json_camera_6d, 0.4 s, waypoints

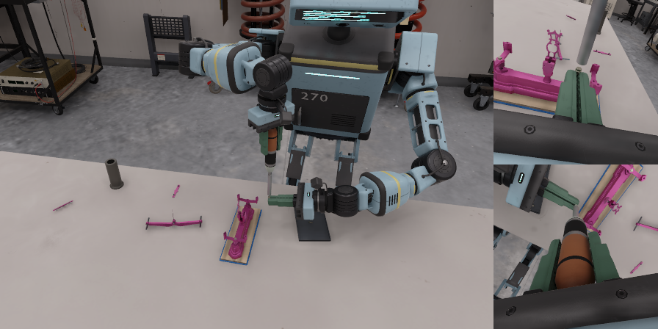R 63 -45 999, 1 80 59, -84 33 -43, 30. L 75 106 1107, -97 2 23, 17 -60 78, 2. Base. Camera 861, 0 -80 -60
{"right": {"position": [0.063, -0.045, 0.999], "rotation": [0.543, 0.492, -0.681, -0.840, 0.332, -0.430], "gripper": 0.030}, "left": {"position": [0.075, 0.106, 1.107], "rotation": [-0.148, -0.804, -0.577, 0.174, -0.595, 0.785], "gripper": 0.002}, "base": [0.000, 0.000, 0.000]}

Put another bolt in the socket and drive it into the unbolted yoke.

{"right": {"position": [0.063, -0.044, 1.000], "rotation": [0.542, 0.491, -0.682, -0.840, 0.330, -0.431], "gripper": 0.000}, "left": {"position": [0.075, 0.105, 1.107], "rotation": [-0.148, -0.806, -0.574, 0.175, -0.592, 0.787], "gripper": 0.000}, "base": [0.000, 0.000, 0.000]}
